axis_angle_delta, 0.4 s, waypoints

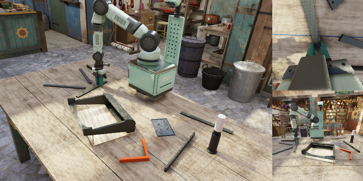R 189 -338 17, 0 0 -100, 22 -97 0, 23. Camera 998 838 713, -63 -62 -47, -71 70 5

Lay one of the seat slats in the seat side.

position: 0.0 0.0 0.6; gripper: 1.0
